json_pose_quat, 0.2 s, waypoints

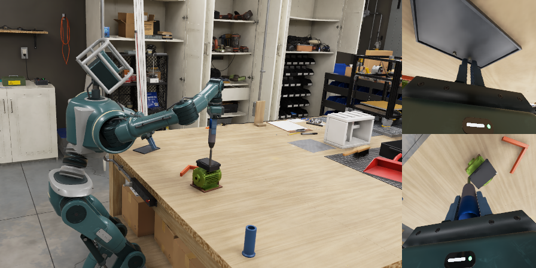R 504 -239 306, 0 0 -100, 34 94 0, 35. L 491 421 20, 37 -35 -86, 68 73 0, 9. Base. Camera -415 -1737 795, 48 83 -28, 87 -48 6
{"right": {"position": [0.504, -0.239, 0.306], "rotation": [0.000, 0.171, 0.985, 0.000], "gripper": 0.035}, "left": {"position": [0.491, 0.421, 0.020], "rotation": [0.242, 0.355, 0.898, -0.098], "gripper": 0.009}, "base": [0.000, 0.000, 0.000]}

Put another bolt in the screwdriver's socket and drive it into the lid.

{"right": {"position": [0.504, -0.239, 0.308], "gripper": 0.000}, "left": {"position": [0.490, 0.422, 0.016], "gripper": 0.010}}
